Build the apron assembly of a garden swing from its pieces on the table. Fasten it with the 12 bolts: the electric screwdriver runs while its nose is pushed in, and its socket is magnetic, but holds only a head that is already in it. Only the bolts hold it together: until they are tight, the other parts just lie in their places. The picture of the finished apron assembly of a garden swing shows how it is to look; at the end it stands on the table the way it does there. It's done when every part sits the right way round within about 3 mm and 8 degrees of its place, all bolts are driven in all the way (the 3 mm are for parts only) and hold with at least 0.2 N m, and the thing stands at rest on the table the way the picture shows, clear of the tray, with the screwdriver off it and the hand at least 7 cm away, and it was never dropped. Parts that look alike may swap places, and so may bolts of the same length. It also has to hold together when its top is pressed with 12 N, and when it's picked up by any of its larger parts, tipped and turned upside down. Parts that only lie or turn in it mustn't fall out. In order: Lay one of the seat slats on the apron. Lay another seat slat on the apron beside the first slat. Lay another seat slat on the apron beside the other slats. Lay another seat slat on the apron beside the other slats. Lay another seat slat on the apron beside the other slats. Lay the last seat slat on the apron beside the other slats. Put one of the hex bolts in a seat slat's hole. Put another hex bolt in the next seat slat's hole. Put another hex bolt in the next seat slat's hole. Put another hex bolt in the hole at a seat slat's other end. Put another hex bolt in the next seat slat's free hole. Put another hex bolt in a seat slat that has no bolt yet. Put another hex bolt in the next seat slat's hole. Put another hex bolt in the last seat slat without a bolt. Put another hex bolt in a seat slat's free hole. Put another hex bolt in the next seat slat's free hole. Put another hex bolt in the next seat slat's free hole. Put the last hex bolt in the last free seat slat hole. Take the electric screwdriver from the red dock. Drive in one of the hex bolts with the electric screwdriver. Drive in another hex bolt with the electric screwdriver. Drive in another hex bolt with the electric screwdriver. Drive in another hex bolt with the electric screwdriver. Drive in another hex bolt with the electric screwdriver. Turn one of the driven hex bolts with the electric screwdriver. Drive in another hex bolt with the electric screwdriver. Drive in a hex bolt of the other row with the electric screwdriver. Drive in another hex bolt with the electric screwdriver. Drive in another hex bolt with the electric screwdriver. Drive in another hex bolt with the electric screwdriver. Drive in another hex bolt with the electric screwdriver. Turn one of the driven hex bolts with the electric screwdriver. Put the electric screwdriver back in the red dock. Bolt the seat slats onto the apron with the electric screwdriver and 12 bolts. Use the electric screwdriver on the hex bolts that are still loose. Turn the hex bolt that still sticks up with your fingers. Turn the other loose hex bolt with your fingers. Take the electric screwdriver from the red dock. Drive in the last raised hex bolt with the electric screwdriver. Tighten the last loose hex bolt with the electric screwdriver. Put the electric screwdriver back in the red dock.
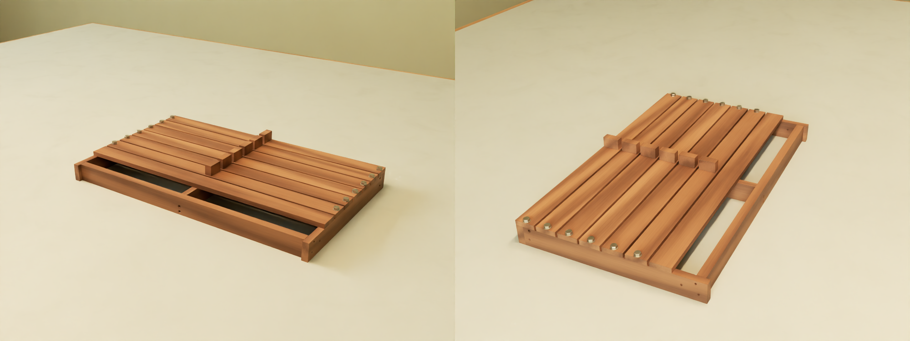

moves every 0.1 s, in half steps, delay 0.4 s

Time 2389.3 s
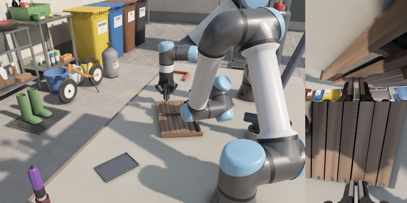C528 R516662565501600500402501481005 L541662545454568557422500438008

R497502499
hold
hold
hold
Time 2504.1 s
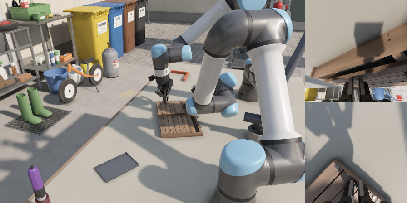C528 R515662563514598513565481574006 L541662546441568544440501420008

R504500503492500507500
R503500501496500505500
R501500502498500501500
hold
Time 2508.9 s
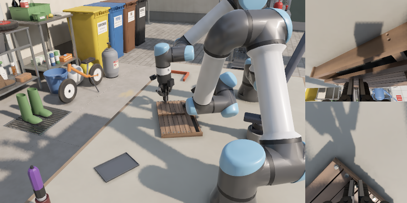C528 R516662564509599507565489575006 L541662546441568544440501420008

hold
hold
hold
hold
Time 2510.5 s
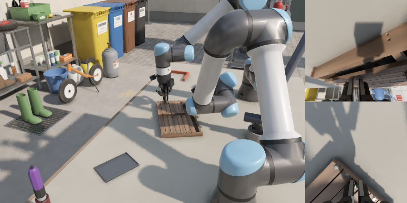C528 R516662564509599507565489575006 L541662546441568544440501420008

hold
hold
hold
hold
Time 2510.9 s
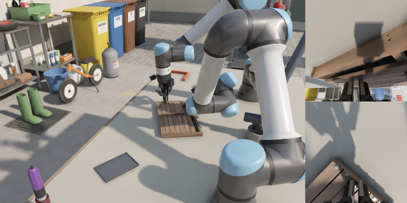C528 R516662564509599507565489575006 L541662546441568544440501420008

hold
hold
hold
hold
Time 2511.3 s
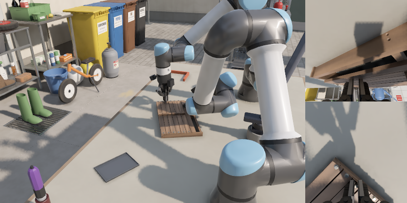C528 R516662564509599507565489575006 L541662546441568544440501420008

hold
hold
hold
hold
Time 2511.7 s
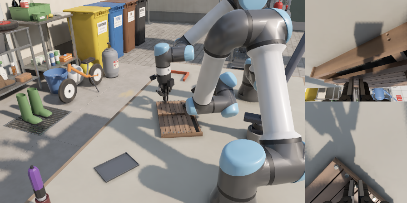C528 R516662564509599507565489575006 L541662546441568544440501420008

hold
hold
hold
hold
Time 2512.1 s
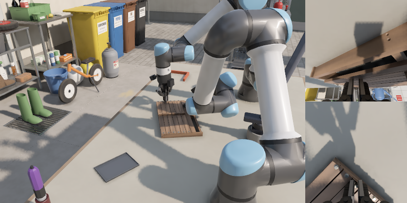C528 R516662564509599507565489575006 L541662546441568544440501420008

hold
hold
hold
hold
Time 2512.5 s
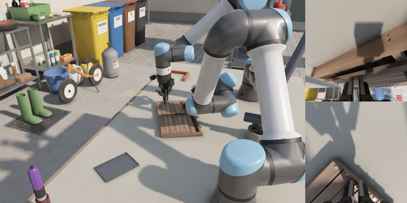C528 R516662564509599507565489575006 L541662546441568544440501420008

hold
hold
hold
hold
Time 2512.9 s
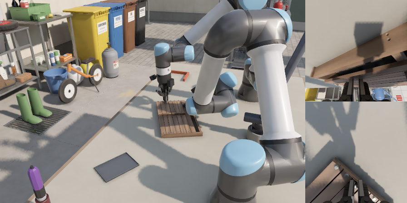C528 R516662564509599507565489575006 L541662546441568544440501420008

hold
hold
hold
hold
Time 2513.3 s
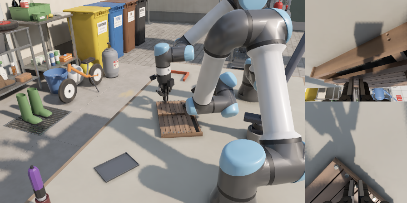C528 R516662564509599507565489575006 L541662546441568544440501420008

hold
hold
hold
hold
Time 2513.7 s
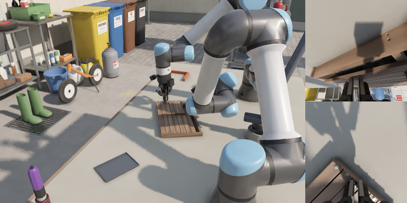C528 R516662564509599507565489575006 L541662546441568544440501420008

hold
hold
hold
hold
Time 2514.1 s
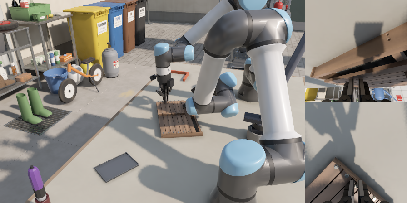C528 R516662564509599507565489575006 L541662546441568544440501420008

R500502500
R500504500
hold
hold
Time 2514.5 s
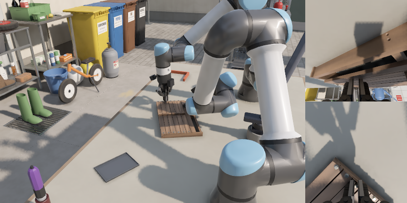C528 R516662564509599507565489575006 L541662546441568544440501420008

hold
R502506499
hold
hold
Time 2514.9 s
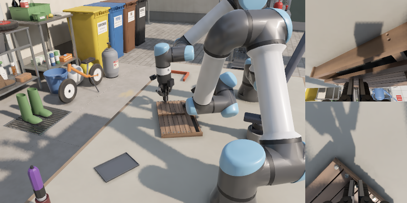C528 R516662564509599507565489575006 L541662546441568544440501420008

hold
hold
hold
hold
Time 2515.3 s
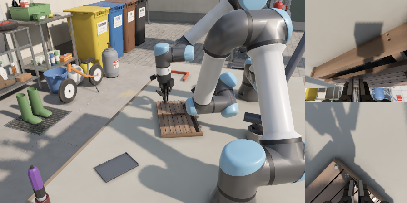C528 R516662564509599508565489575006 L541662546441568544440501420008

hold
hold
hold
hold
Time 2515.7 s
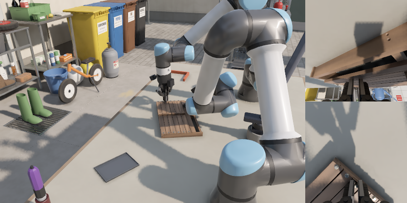C528 R516662564509599508565489575006 L541662546441568544440501420008

hold
hold
hold
hold
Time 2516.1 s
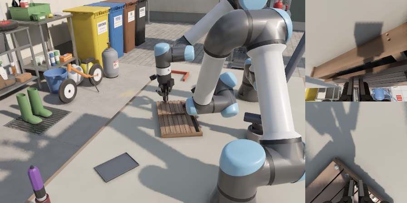C528 R516662564509599508565489575006 L541662546441568544440501420008

hold
hold
hold
hold
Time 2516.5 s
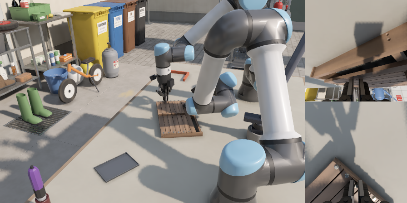C528 R516662564509599508565489575006 L541662546441568544440501420008

hold
hold
hold
hold
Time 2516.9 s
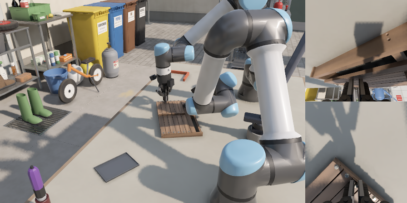C528 R516662564509599508565489575006 L541662546441568544440501420008

hold
hold
hold
R501506502500502500500
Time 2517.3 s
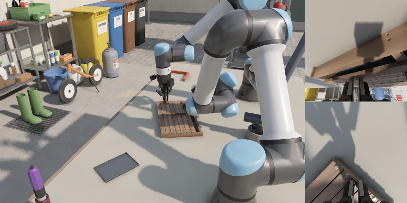C528 R516662564509599508565489575006 L541662546441568544440501420008

R501506502500514500500
R500506500501528502500
R502506499504534503500
R502506499504534503500
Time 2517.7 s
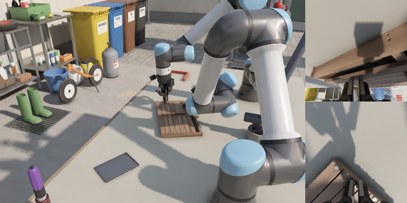C528 R516662564509599507566489574006 L541662546441568544440501420008

R501506502501534502500
R501506502501536502500
R501506502504536503500
R502506499504534503500
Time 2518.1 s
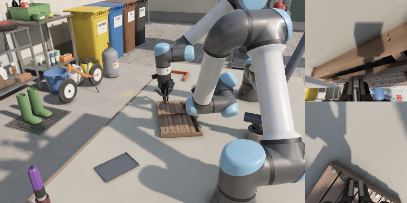C528 R516662564508599508581489557006 L541662546441568544440501420008

R500506500504534503500
R501506502504536503500
R501506502504536503500
R501506502503534501500
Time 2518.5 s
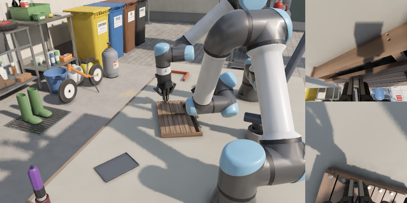C528 R516662564508599507593490534006 L541662546441568544440501420008

R501506502503534501500
R501506502502536504500
R501506502504536503500
R501506502504532503500
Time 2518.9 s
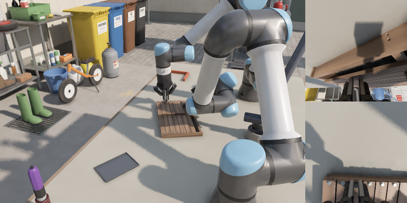C528 R516662564509599507599491509006 L541662546441568544440501420008

R501506502503520501500
hold
hold
hold
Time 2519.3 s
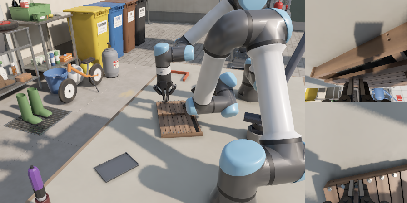C528 R516662564509599507598493484006 L541662546441568544440501420008

hold
hold
hold
hold
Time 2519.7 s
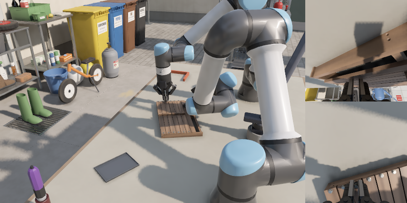C528 R516662564509599507598493480006 L541662546441568544440501420008

hold
hold
hold
hold
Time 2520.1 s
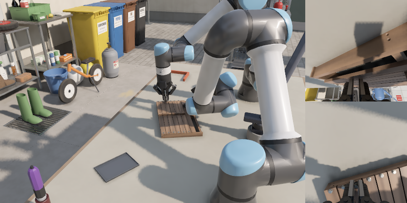C528 R516662564509599507598493480006 L541662546441568544440501420008

hold
hold
hold
hold
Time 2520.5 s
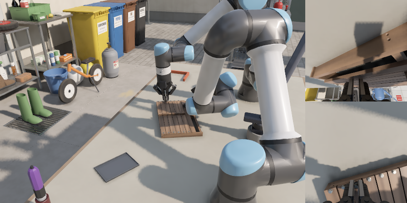C528 R516662564509599507598493480006 L541662546441568544440501420008

hold
hold
hold
hold
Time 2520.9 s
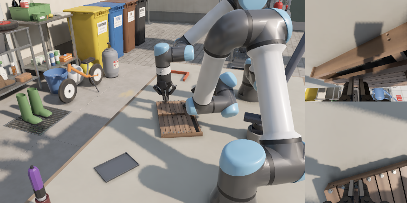C528 R516662564509599507598493480006 L541662546441568544440501420008

hold
hold
hold
hold
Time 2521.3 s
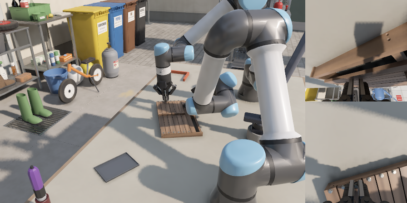C528 R516662564509599507598493480006 L541662546441568544440501420008

hold
hold
hold
hold
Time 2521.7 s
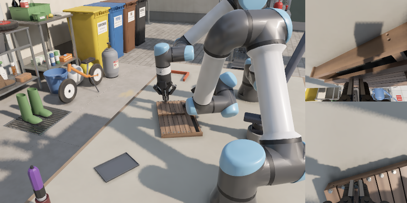C528 R516662564509599507598493480006 L541662546441568544440501420008

hold
hold
hold
hold
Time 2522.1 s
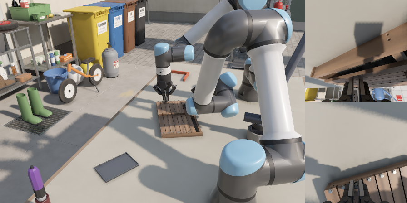C528 R516662564509599507598493480006 L541662546441568544440501420008

hold
hold
hold
hold
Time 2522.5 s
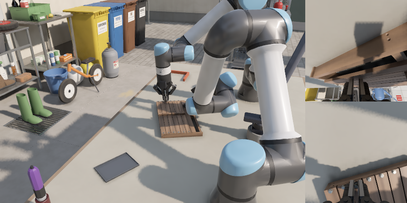C528 R516662564509599507598493480006 L541662546441568544440501420008

hold
hold
hold
hold
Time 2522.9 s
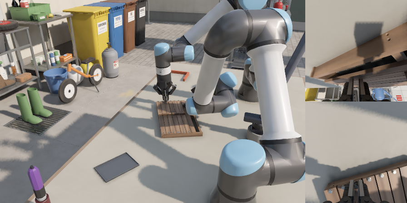C528 R516662564509599507598493480006 L541662546441568544440501420008

hold
hold
hold
hold
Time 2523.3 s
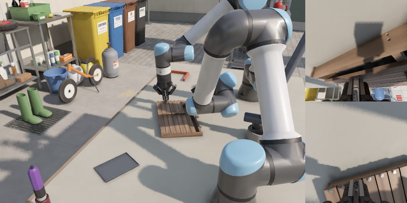C528 R516662564509599507598493480006 L541662546441568544440501420008

hold
hold
hold
hold
